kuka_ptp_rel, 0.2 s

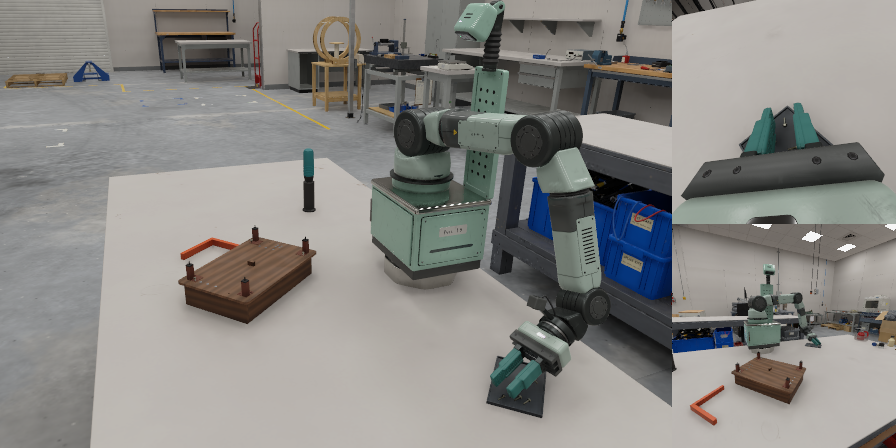R joints -99 76 2 87 97 -64 160, 103 499 33, 86 17 -47, 20 -98 0, 28. Camera 673 1123 659, -33 -87 -37, -94 35 1

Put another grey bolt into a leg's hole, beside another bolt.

PTP_REL {A1 -0.06, A2 0.41, A3 0.10, A4 -0.65, A5 0.14, A6 -0.15, A7 -0.24}
GRIP(11.1)
